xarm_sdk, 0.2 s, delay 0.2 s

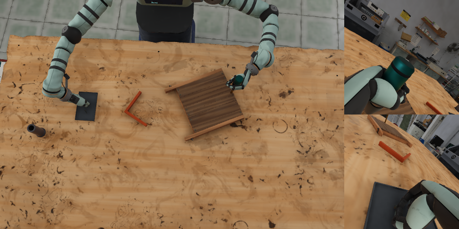R 657 -364 7, -17 11 -98, 53 85 0, 0, tips 15 30 90, 16 41 91, 6 37 58. L 585 313 174, 13 -98 -17, -99 -14 9, 0, tips 12 -44 98, 19 -45 102, 4 -34 97. Base. Camera 1075 80 1466, -25 -1 -97, -5 100 1
right.set_servo_cartesian([657.0, -364.4, 7.3, 179.7, -12.0, 148.0])
right.set_gripper_position(0)
right.move_thumb(14.7, 30.0, 90.2)
right.move_index(16.2, 41.1, 91.3)
right.move_middle(5.5, 36.7, 58.0)
left.set_servo_cartesian([584.7, 313.2, 174.3, 151.8, -79.0, -54.0])
left.set_gripper_position(0)
left.move_thumb(12.5, -44.4, 97.6)
left.move_index(19.2, -44.6, 102.5)
left.move_middle(4.2, -33.8, 96.6)
base.move(0.0, 0.0, 0.0)

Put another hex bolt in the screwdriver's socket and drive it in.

right.set_servo_cartesian([657.2, -364.3, 7.3, 179.7, -12.0, 148.0])
right.set_gripper_position(6)
right.move_thumb(14.7, 31.2, 89.6)
right.move_index(16.2, 39.8, 90.6)
right.move_middle(5.5, 36.8, 58.0)
left.set_servo_cartesian([585.0, 313.3, 172.8, 151.3, -79.2, -53.5])
left.set_gripper_position(204)
left.move_thumb(12.4, -23.7, 104.6)
left.move_index(20.0, -53.6, 105.4)
left.move_middle(5.9, -52.7, 104.8)
base.move(-0.1, 0.1, 0.0)
